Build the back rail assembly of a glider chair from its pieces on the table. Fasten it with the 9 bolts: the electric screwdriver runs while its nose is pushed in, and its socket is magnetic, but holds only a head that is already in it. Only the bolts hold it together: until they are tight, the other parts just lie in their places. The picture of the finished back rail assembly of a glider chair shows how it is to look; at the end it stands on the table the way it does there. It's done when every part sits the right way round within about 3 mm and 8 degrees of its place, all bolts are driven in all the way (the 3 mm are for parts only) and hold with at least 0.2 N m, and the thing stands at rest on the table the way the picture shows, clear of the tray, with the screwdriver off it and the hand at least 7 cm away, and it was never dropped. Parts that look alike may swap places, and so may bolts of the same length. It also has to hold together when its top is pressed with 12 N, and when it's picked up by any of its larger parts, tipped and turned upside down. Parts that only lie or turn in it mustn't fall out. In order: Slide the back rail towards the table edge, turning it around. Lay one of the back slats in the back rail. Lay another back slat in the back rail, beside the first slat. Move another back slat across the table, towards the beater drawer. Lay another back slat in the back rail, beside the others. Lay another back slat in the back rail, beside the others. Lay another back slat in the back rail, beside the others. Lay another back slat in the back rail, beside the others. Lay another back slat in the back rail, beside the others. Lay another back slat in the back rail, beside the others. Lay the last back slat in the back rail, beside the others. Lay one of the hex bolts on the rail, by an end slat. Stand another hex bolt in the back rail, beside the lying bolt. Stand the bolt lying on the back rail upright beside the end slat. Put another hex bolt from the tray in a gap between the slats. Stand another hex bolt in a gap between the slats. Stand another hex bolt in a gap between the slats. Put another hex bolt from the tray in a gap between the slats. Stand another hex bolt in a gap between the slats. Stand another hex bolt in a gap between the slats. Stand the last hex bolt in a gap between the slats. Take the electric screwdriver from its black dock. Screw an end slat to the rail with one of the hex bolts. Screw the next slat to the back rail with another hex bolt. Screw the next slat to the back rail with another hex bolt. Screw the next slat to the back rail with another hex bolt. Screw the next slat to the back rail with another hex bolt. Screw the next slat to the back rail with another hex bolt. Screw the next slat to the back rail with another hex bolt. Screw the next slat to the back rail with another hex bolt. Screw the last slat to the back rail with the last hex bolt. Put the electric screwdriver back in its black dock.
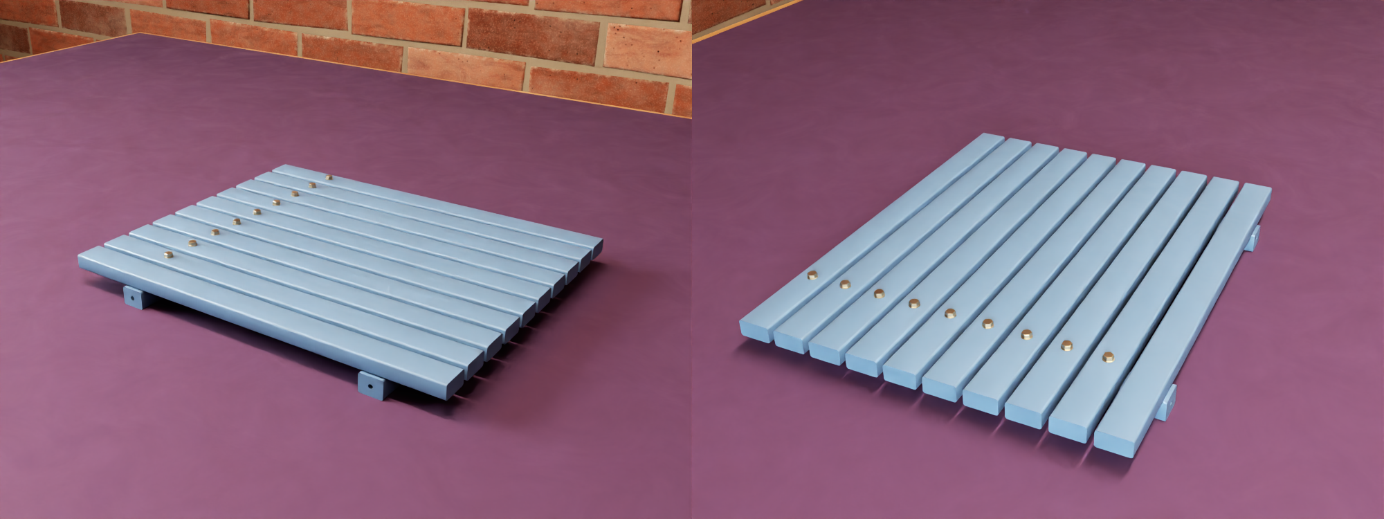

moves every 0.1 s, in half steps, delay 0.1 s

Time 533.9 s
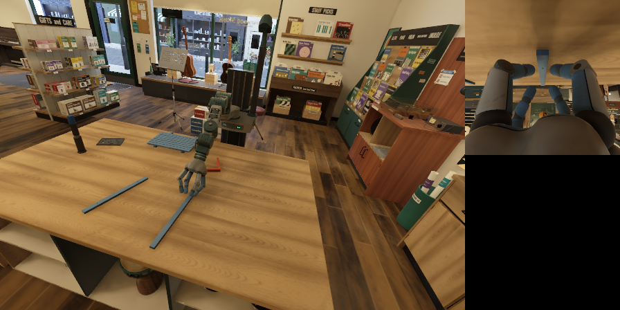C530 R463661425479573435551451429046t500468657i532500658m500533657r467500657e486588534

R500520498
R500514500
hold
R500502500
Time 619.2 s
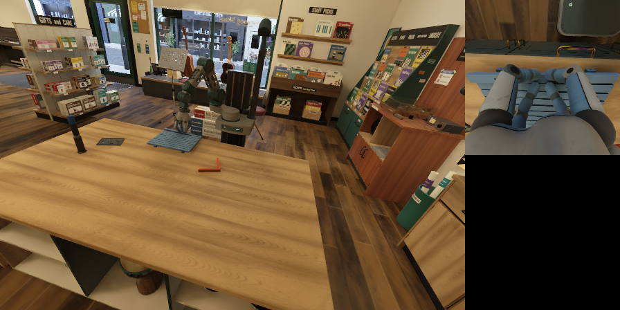C530 R419662597495600501553503415021t500481657i520500657m500520657r479500658e455545634

Rt500503499i495500498m500495498r506500497
Rt500499500i500500499m500500499r501500499
Rt500497500i503500500m500502500r498500500
Rt500497500
Rr498500500
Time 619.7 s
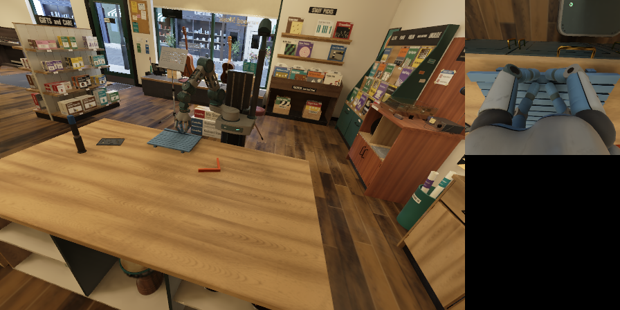C530 R419662597494600501553504415024t500479657i521500657m500521657r479500657e455545634

Rt500496500i504500500m500504500r496500500
Rt500497500
hold
hold
Rt500493500i507500500m500507500r493500500
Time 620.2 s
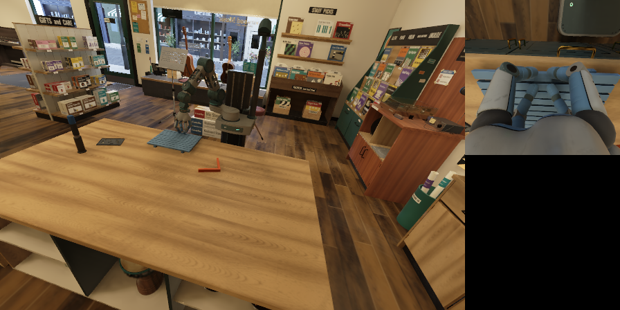C530 R419662597494600501553504415032t500475657i525500657m500525657r475500658e455545634

Rm500507500r493500500
hold
hold
hold
hold
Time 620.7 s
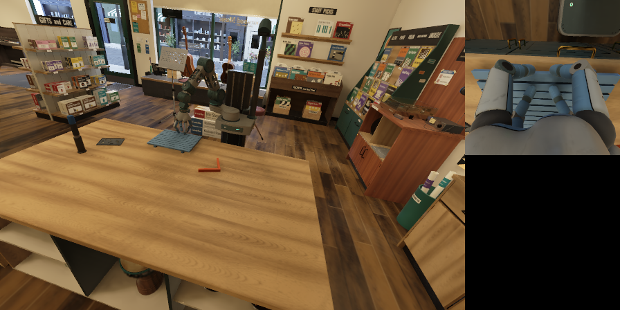C530 R419662597494600501553504415046t500468657i532500657m500532657r468500658e455545634

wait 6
R500498500
R498492500
R499480494500500498500
R496466483
R493456471501500496500
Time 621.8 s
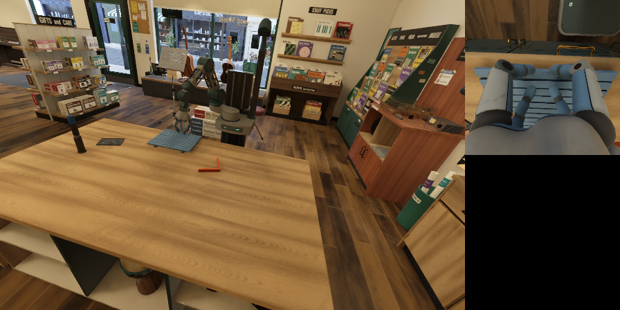C530 R419659596495600501553503415046t500468657i532500657m500532657r468500658e455544635

R490450459500500494500
R490454459498500492500
R493468471
R496482483
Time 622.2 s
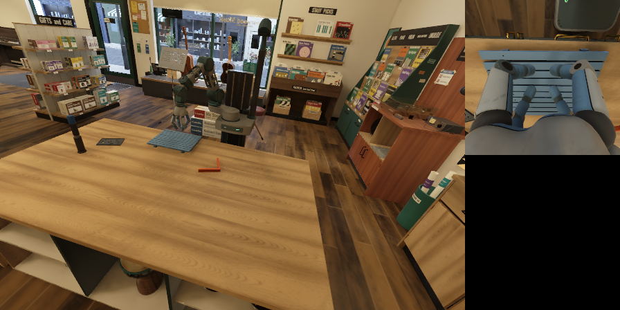C530 R417649588499600500553500415046t500468657i532500657m500532657r468500658e455543634

hold
R500498498500500498500
hold
hold
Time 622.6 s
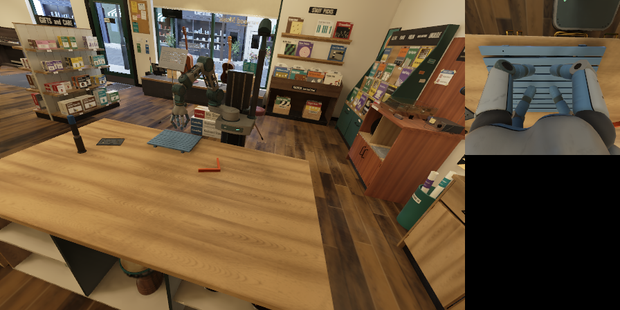C530 R417648587500600500553500415046t500468657i532500657m500532657r468500658e455543634

hold
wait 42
R500494500
R500480500e500482500
R500468500e500468498
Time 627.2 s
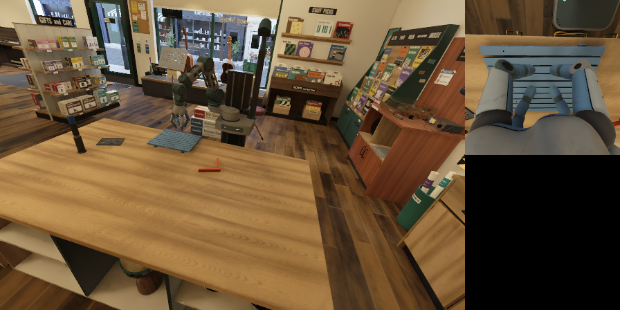C530 R417647587500600500553500415046t500468657i532500657m500532657r468500658e455543634

R500468500e500466498
R500480500
R500492500
hold
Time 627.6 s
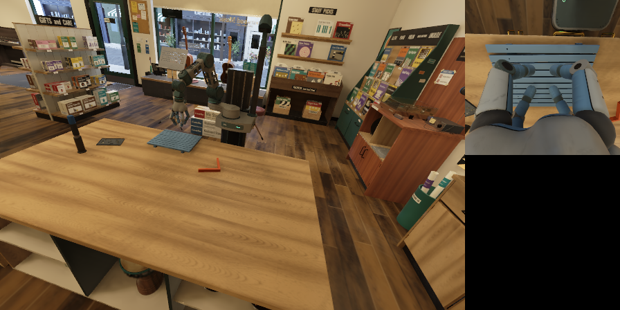C530 R417641587500600500553500415046t500468657i532500657m500532657r468500658e455537634

hold
hold
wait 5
R509502496500496500500
R521504486500492500500
